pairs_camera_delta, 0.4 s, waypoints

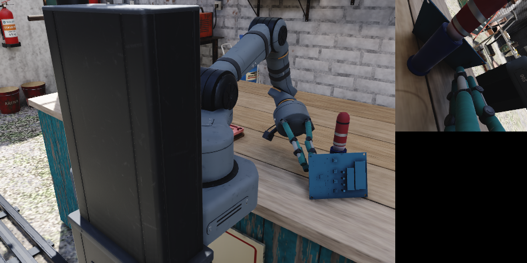R 287 82 882, 4 71 -70, 0 -71 -71, 18. Base. Camera 1242, -2 -92 -38

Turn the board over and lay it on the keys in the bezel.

position x=+2 y=+27 z=-25 rotation rx=+0.1 ry=+0.4 rz=+0.5
